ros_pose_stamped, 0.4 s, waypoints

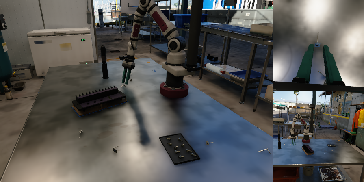R 258 -207 28, 30 18 -94, 50 -86 -1, 21. Camera 518 965 480, -25 -88 -40, -96 29 -2
pose: {position: {x: 0.2581, y: -0.2068, z: 0.0285}, orientation: {x: -0.951, y: -0.255, z: -0.170, w: 0.049}}
gripper: {position: 0.0215}

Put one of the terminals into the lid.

pose: {position: {x: 0.2576, y: -0.2041, z: 0.0142}, orientation: {x: -0.948, y: -0.265, z: -0.173, w: 0.047}}
